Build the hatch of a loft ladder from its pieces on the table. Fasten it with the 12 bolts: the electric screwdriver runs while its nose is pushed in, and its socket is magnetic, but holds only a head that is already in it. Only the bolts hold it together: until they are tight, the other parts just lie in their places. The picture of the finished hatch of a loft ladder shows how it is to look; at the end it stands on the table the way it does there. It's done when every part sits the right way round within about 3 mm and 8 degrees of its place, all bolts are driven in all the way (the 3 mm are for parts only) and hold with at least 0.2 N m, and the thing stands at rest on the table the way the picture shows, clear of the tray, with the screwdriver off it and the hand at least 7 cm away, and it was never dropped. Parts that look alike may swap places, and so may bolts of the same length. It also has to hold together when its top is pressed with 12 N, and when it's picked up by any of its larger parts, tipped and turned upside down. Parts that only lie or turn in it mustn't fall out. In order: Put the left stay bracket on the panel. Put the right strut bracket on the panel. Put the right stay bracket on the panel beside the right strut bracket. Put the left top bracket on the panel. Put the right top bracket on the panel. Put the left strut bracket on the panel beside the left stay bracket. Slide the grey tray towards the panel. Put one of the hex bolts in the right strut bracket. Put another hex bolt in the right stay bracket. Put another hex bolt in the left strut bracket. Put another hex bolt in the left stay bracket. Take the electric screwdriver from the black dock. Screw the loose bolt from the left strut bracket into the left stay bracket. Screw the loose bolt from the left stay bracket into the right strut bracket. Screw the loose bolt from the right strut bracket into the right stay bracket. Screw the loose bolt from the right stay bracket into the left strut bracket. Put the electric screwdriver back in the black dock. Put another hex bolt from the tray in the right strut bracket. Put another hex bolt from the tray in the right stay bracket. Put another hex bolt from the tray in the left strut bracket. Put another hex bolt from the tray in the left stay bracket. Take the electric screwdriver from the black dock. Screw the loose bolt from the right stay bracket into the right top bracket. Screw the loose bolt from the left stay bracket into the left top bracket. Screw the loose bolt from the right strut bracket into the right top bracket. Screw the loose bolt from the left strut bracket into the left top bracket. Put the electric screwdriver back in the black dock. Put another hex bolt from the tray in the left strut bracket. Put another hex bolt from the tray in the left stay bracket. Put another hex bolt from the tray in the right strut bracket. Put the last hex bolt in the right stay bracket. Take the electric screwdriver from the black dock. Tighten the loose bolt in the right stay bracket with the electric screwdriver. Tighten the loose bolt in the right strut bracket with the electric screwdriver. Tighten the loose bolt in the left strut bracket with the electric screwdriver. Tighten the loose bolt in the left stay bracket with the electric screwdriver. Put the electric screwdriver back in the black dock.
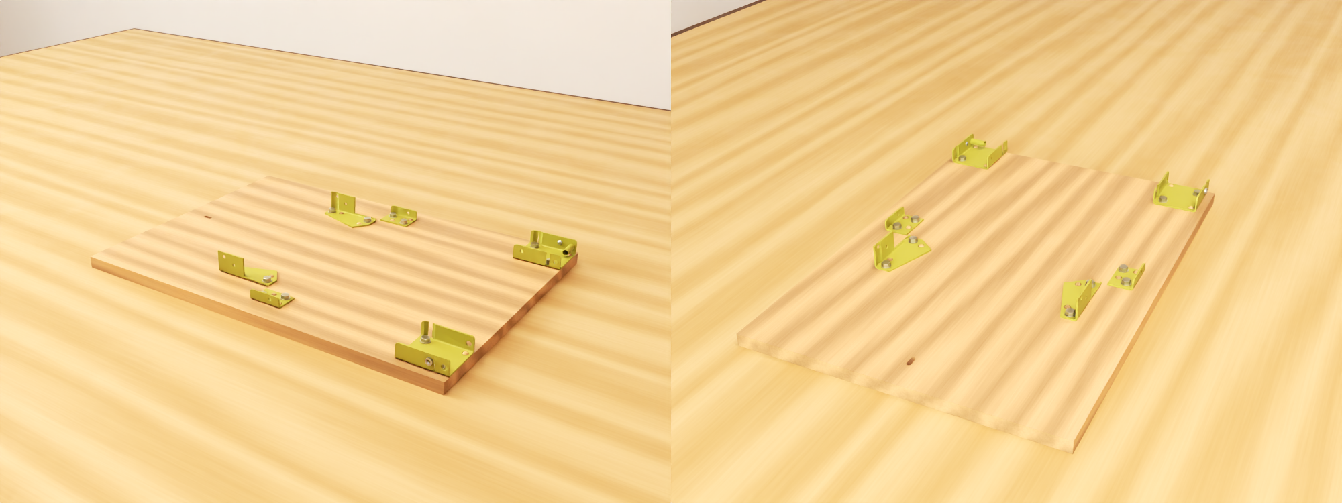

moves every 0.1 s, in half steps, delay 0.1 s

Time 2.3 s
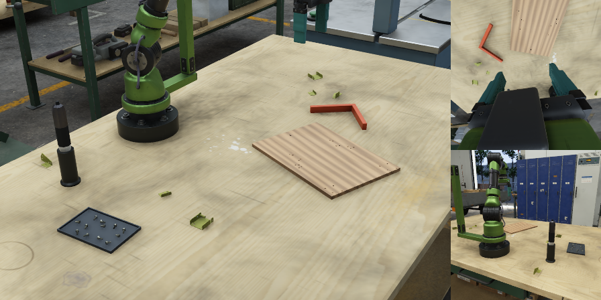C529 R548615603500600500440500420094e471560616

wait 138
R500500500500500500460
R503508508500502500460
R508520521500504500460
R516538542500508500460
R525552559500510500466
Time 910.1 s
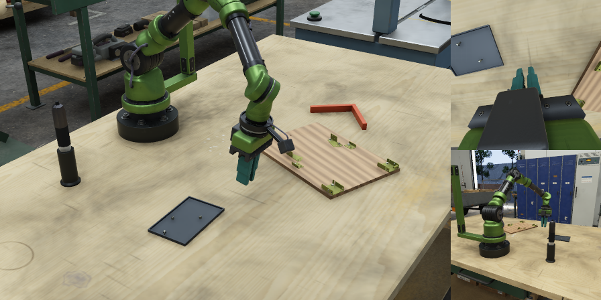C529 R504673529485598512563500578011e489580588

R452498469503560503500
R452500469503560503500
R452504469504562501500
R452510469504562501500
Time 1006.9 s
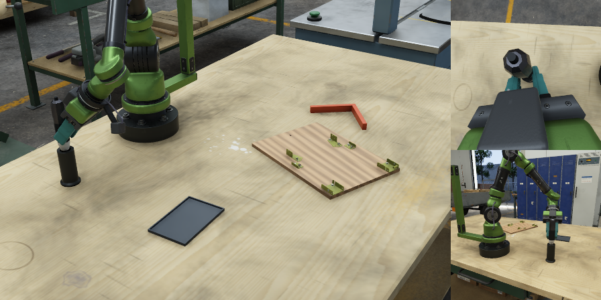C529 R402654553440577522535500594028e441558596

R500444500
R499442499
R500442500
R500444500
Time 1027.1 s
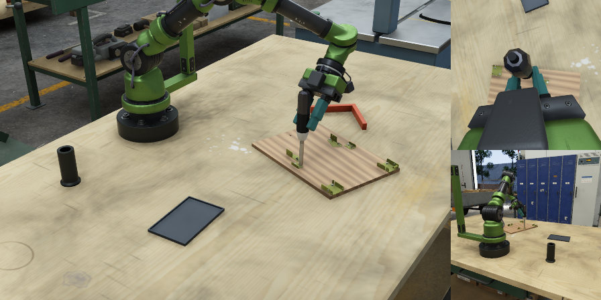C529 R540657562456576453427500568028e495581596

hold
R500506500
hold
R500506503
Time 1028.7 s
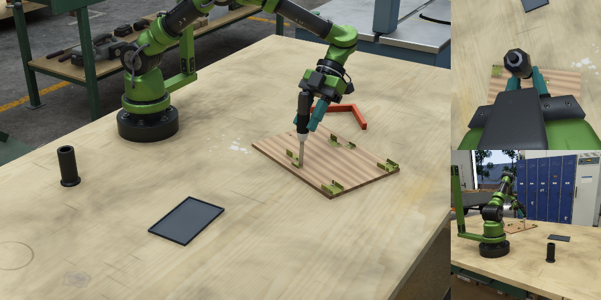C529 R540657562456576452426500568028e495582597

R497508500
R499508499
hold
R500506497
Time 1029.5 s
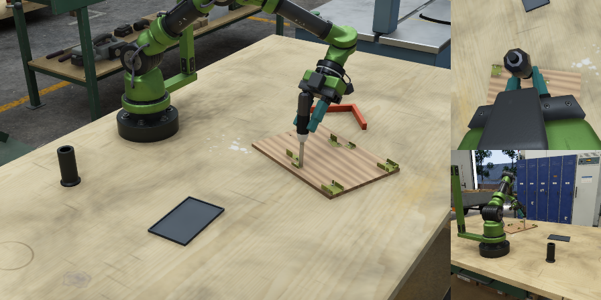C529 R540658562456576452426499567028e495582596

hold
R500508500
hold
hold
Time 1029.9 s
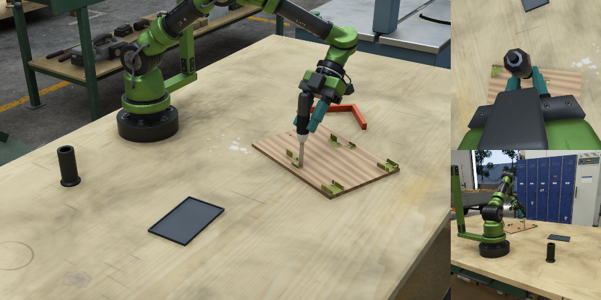C529 R540658562456576452426499568028e495582596

R500508500
hold
hold
hold
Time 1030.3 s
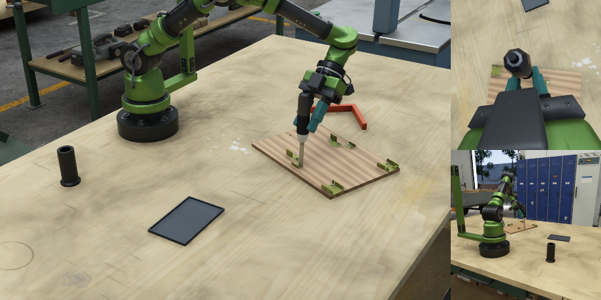C529 R540658562456576452427500568028e495582596

hold
hold
hold
hold
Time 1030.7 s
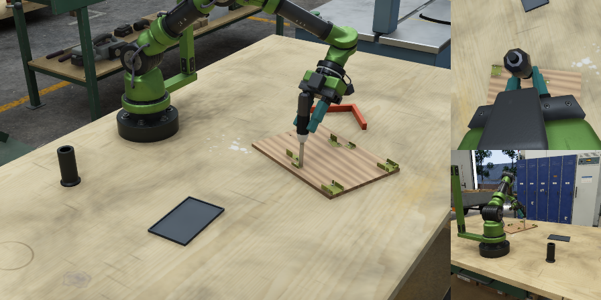C529 R540658562456576452427500568028e495582596

hold
hold
hold
hold
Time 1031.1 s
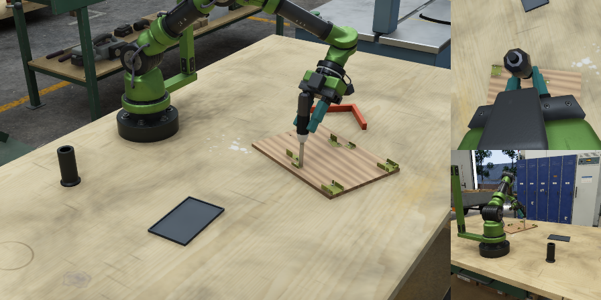C529 R540658562456576452427500568028e495582596

R500506500
R499504499
R499502499
R499500501
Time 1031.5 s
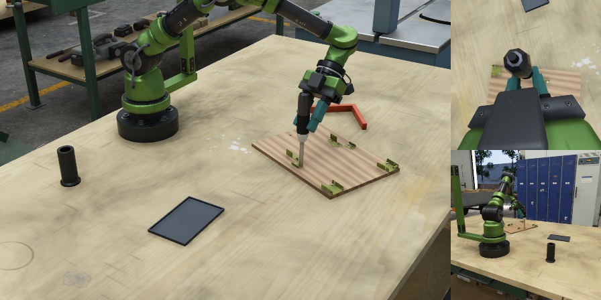C529 R540658562456576453426500568028e495582597

R499498501
R500498500
hold
hold
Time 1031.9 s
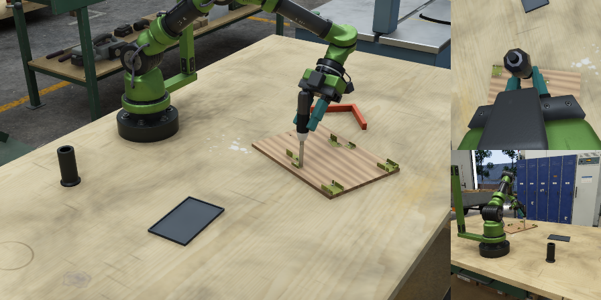C529 R540657562456576452426500568028e495581597

hold
hold
hold
hold
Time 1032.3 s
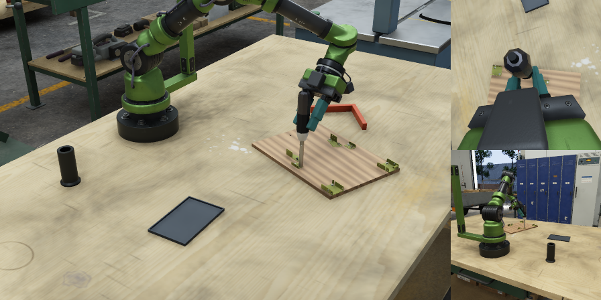C529 R540657562456576453426500568028e495581597

hold
hold
hold
hold
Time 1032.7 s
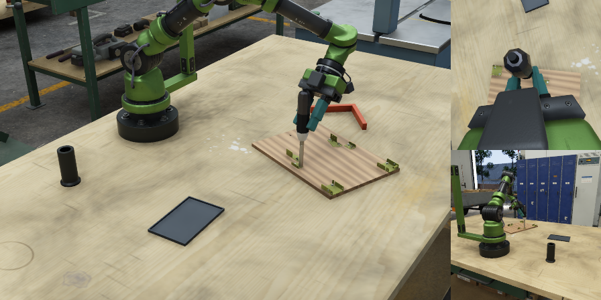C529 R540657562456576453426500568028e495581597

hold
hold
hold
hold
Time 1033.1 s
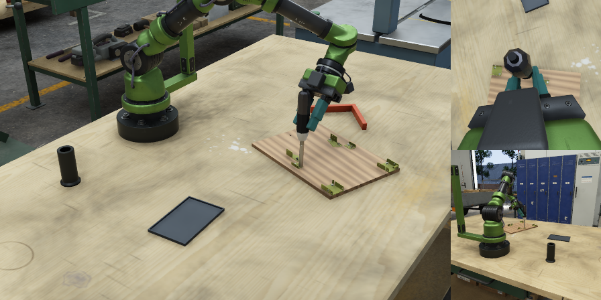C529 R540657562456576453426500568028e495581597

hold
hold
hold
hold
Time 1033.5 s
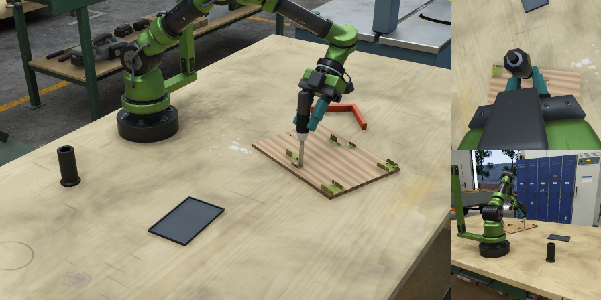C529 R540657562456576453426500568028e495581597

hold
hold
hold
hold
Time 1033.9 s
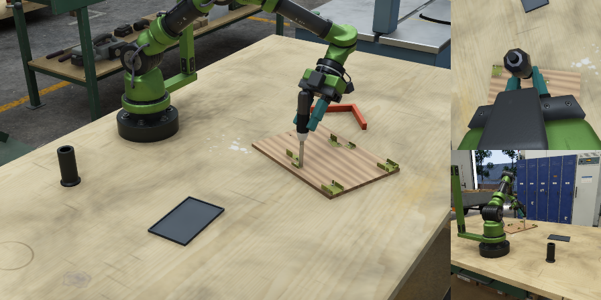C529 R540657562456576453426500568028e495581597

hold
hold
hold
hold
hold
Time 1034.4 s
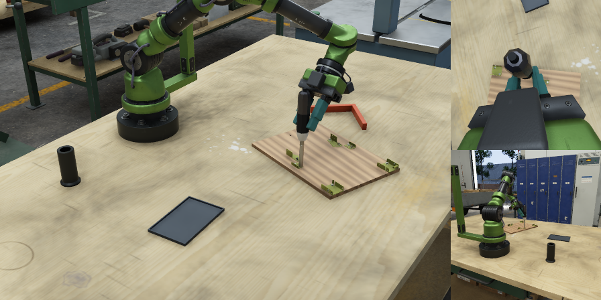C529 R540657562456576453426500568028e495581597

hold
hold
hold
hold
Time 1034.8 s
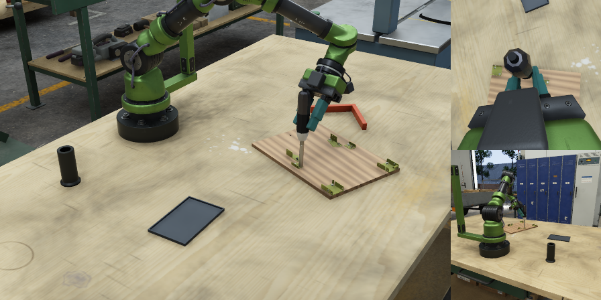C529 R540657562456576453426500568028e495581597

hold
hold
hold
hold
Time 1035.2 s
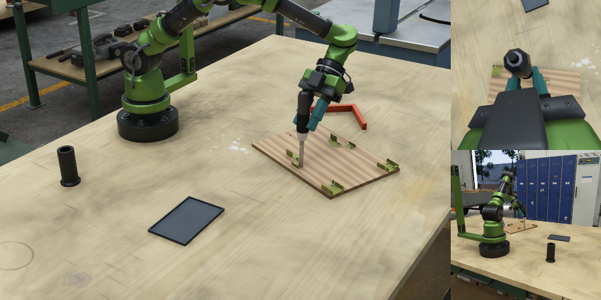C529 R540657562456576453426500568028e495581597

hold
hold
hold
hold
hold
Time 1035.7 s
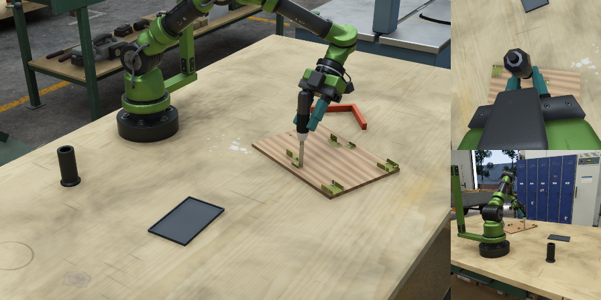C529 R540657562456576453426500568028e495581597

hold
hold
hold
hold
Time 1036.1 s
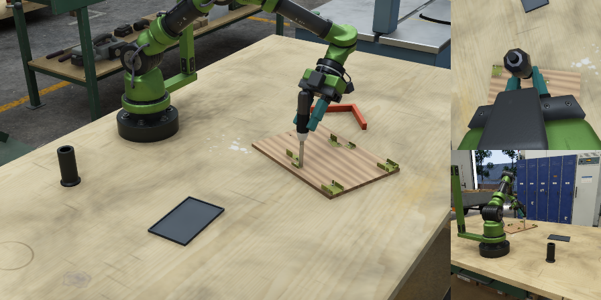C529 R540657562456576453426500568028e495581597

hold
hold
hold
hold
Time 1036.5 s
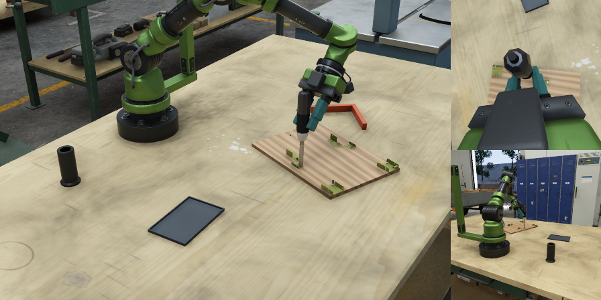C529 R540657562456576453426500568028e495581597

hold
R501500501499500501500
R504500507493500507500
R512502511488500513500
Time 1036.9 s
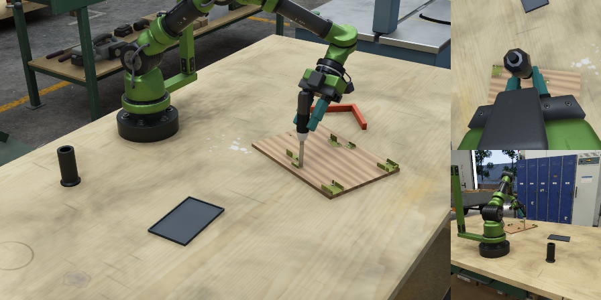C529 R540657562456576452426500568028e495582597

R516502515484500520500
R520504516481500523500
R522506518478500523500
R520508516479500522500
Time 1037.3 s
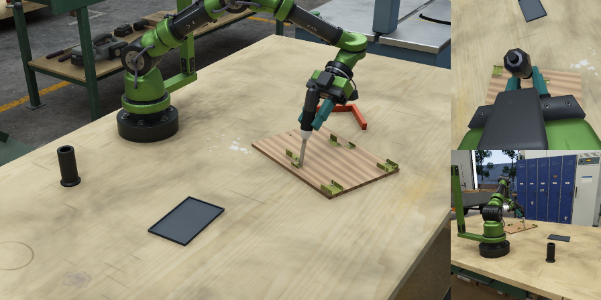C529 R544657565446563444427497568028e504590604

R519508515481500520500
R515508511485498516500
R509504508490498507500
R504500501
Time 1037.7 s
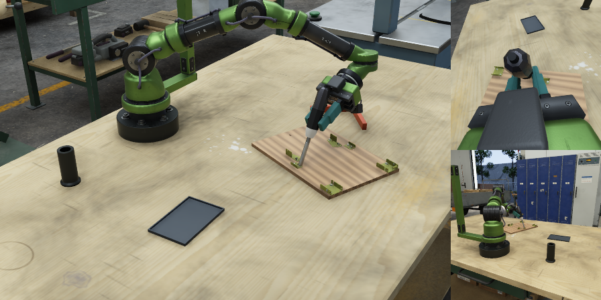C529 R548659569437544436427495569028e513603613

R503496500500500500500
R503492500
R500488500500498497500
R499482499504500493500
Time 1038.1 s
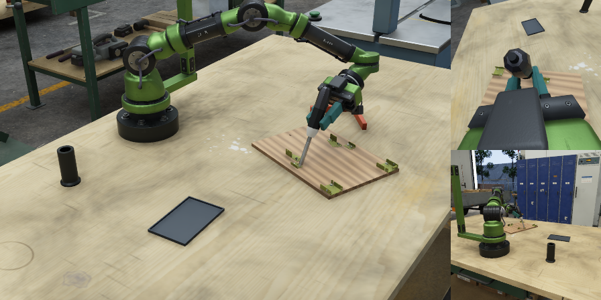C529 R548658569437543436427495569028e513604614

R496478496510500490500
R491482497510500490500
R490490502505500489500
R482494508504498481500e465448473
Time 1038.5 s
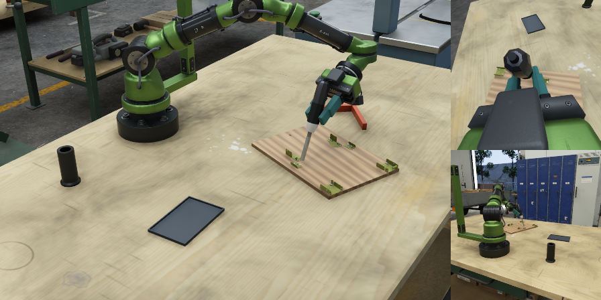C529 R547655569440551438427497568028e510597612

R469494512505496472500
R461494515506494464500
R457494517507492463500
R460496517507492466500
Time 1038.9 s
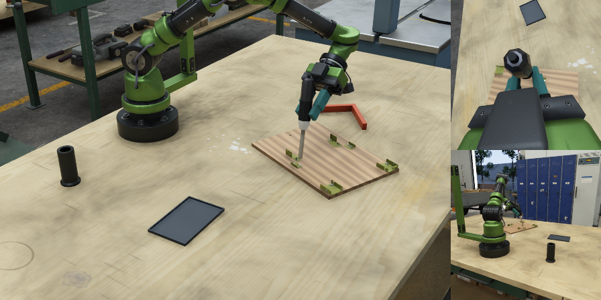C529 R541654571454563438425509566028e498582605

R467498515505494472500
R476498511504496481500
R487498505503498491500
R496498502500498497500
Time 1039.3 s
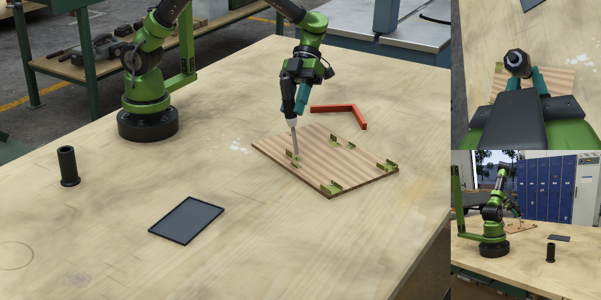C529 R534653574472574439425523562028e484570603

R499498501
R500498500500500500500
hold
hold
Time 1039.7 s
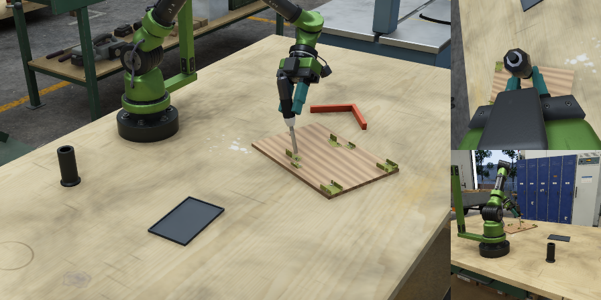C529 R533653574474575439425524562028e483569603

hold
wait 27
R500502500
R501506501
R501508501
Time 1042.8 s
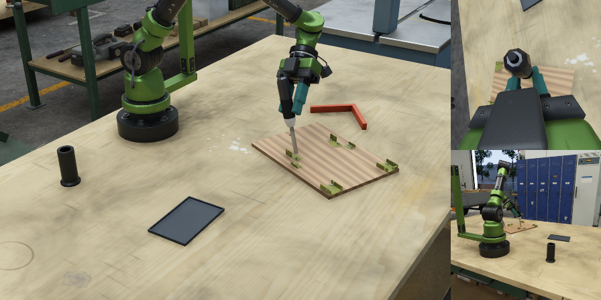C529 R533654574474575439425524562028e483569603

R501508499
R501508499
R501506499
R500504500
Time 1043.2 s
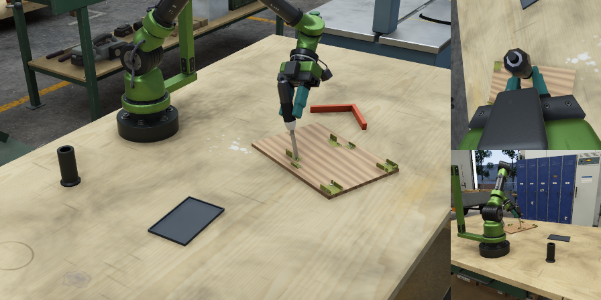C529 R534656574474575439425524562028e484570602

R500502500
R499502501
R500502503
R500502503
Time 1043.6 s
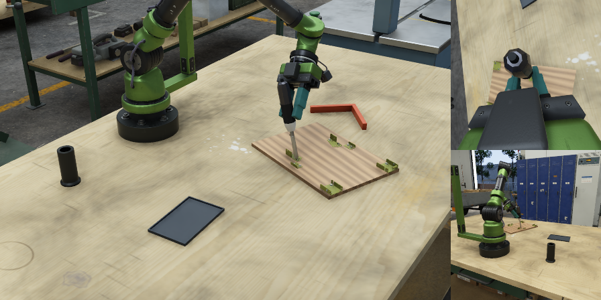C529 R533657574474575439425524562028e484570602

R499502501
hold
hold
R499502501
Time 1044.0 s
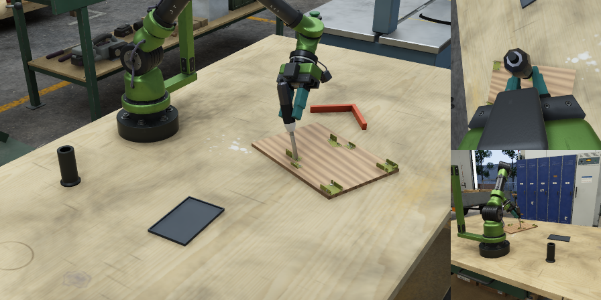C529 R533657574474575439425524562028e485570602

hold
hold
hold
hold
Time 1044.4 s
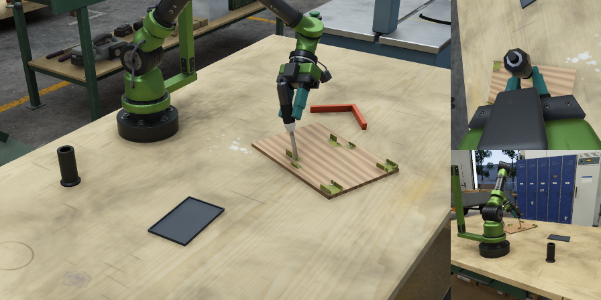C529 R533657574474574438425525561028e485570603

hold
hold
hold
hold
hold
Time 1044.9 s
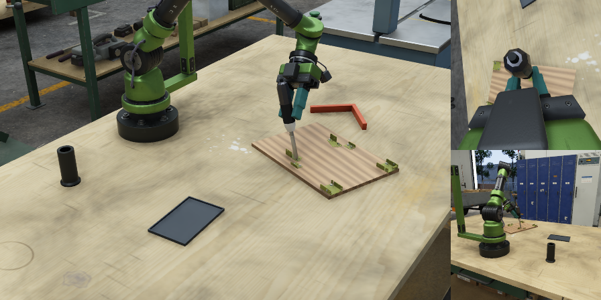C529 R533657574474574438425525561028e485570603

hold
R499502504497500500500
R496506516487502496500
R491510524478504491500
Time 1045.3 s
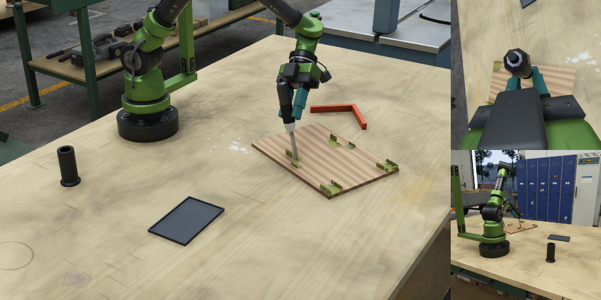C529 R533657575474574437425526561028e485570603

R484512523475502485500
R482514519478500482500
R484514518481502482500
R488514516484502485500
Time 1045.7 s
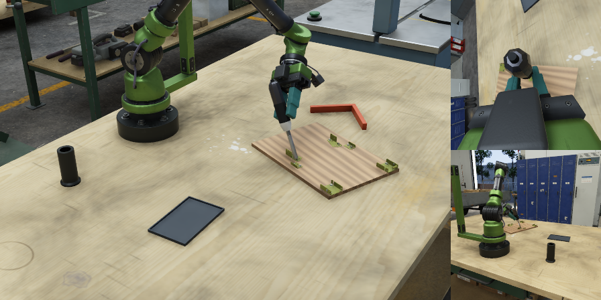C529 R530659579482563424430546555028e486570608

R492512512488502489500
R495508506494502495500
hold
R501500496506500505500
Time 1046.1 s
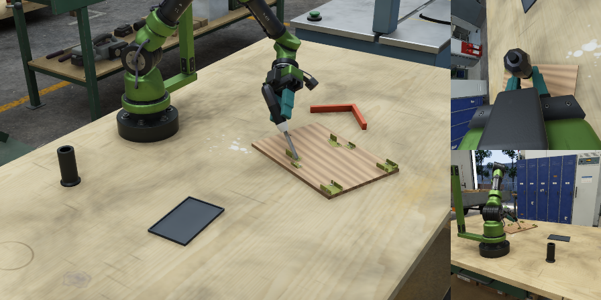C529 R529661582487556418436558550028e488571611

R505496491512500511500
R509492487516500515500
R514488483522500518500
R516488480526500522500
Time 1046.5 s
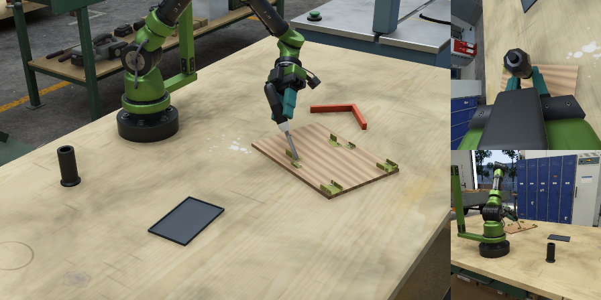C529 R530660580483560422433551554028e487570609

R521488478528498526500
R522488477528498526500
R522492474529498525500
R520494475528498523500e517524470
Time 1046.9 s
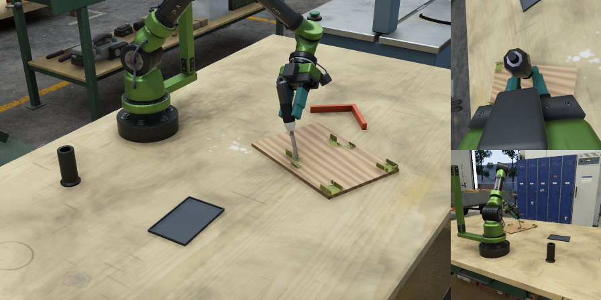C529 R534657575472570435426527561028e487571605

R519494477526498522500
R515496481522498518500
R509498487515500511500
R505498494506500505500
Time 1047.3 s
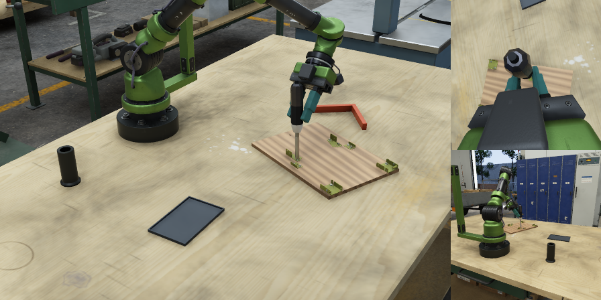C529 R538656570461577449423503563028e491576600

hold
hold
hold
hold
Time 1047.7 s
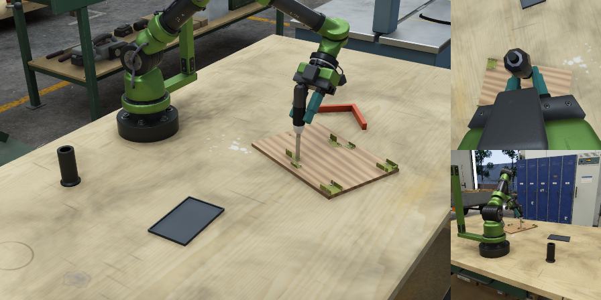C529 R539656570459577451423500563028e492578599

R500498500501500501500
hold
hold
hold
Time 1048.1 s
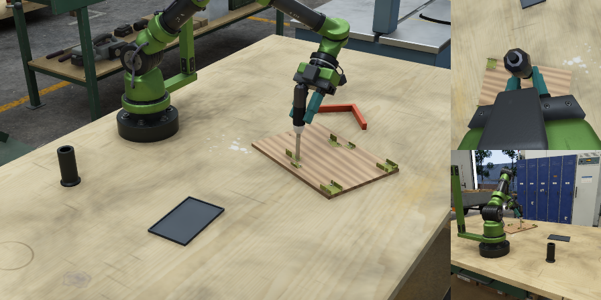C529 R539656570459577451423499563028e492578599

hold
hold
hold
hold
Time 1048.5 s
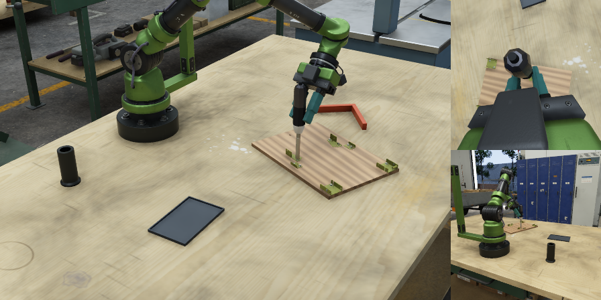C529 R539656570459577451423499563028e492578599

hold
hold
hold
hold
hold
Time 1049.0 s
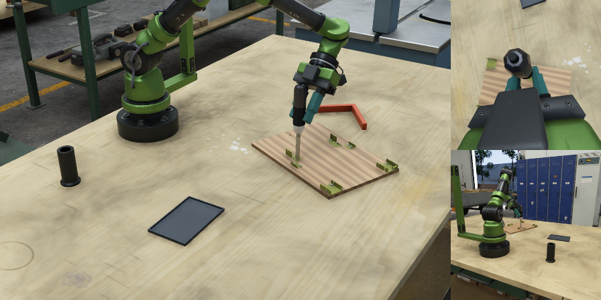C529 R539656570459577451423499563028e492578599

hold
hold
hold
hold
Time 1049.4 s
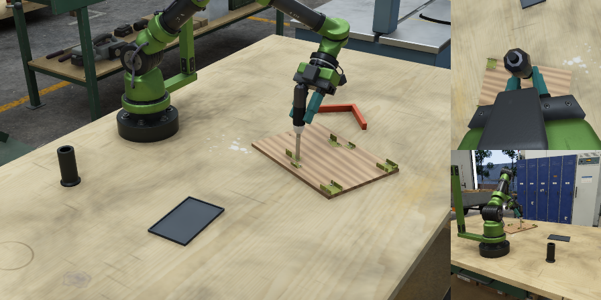C529 R539656570459577451423499563028e492578599

hold
hold
hold
hold
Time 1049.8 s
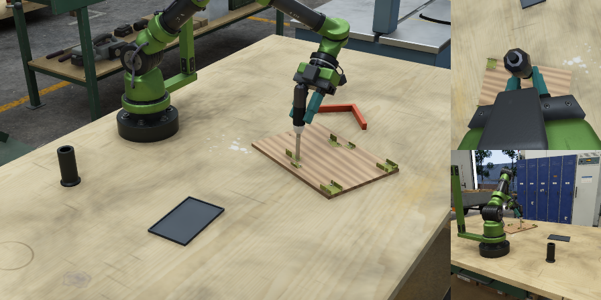C529 R539656570459577451423499563028e492578599

hold
hold
hold
hold
